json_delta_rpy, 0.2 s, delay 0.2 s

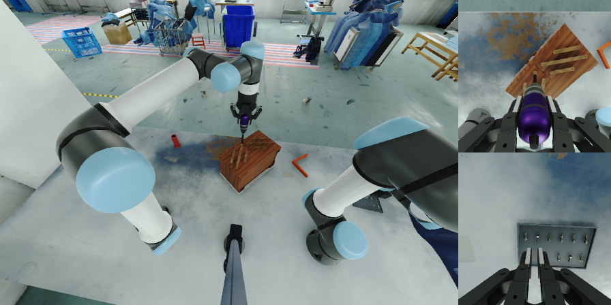R 334 -669 64, 1 3 -100, -7 -100 -3, 9. L 453 19 390, -1 1 -100, 0 -100 -1, 36. Camera -87 11 856, 60 9 -80, 15 -99 0

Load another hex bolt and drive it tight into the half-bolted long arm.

{"right": {"position": {"x": 0.0, "y": 0.1, "z": 0.0}, "grip": 0.11}, "left": {"position": {"x": 0.0, "y": 0.1, "z": 0.0}, "grip": 0.30}}
